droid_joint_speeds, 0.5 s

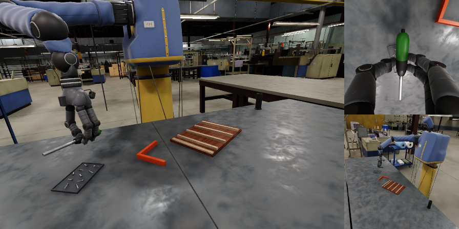R joints 75 60 -92 99 -70 -14 79, 736 -446 131, 10 1 -99, 66 74 8, 22, tips 0 -23 176, 15 21 178, -15 22 177. Torso joints 842. Base. Camera 1343 -292 374, -91 27 -31, 30 95 -6

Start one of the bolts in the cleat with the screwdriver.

[-0.14, -0.10, 0.16, -0.10, 0.20, -0.20, 1.28, 0.95, 0.000, 0.000, 0.000, 0.000, 0.000, 0.000, 0.000, 0.000, 0.000, 0.004, 0.000, 0.000, 0.000]
